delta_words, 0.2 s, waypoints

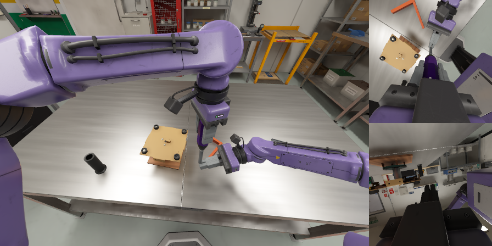R 68 468 245, -95 27 -14, 14 1 -99, 3. L 55 287 244, 0 100 0, 31 0 -95, 34. Base. Head -3 45. Camera 583, 0 71 71, 100 0 0

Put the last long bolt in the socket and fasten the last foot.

R right 0 tipaway 0 close 3 L left 1 up 6 ccw 16 close 10 B500500500 E499500
